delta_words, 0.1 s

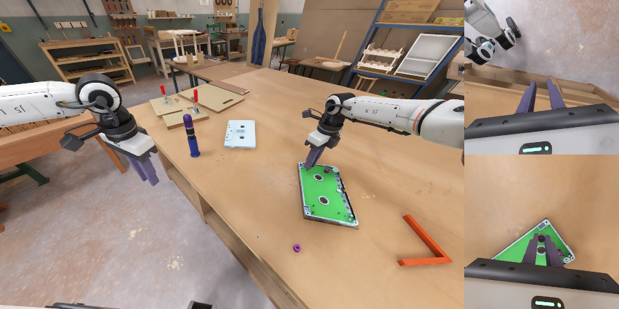R 317 461 433, 0 100 0, 84 0 54, 18. L -251 374 294, 0 100 0, -89 0 45, 29. Base. Camera 512, 0 68 73, 100 0 0

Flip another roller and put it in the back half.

R down 3 close 5 B500500500
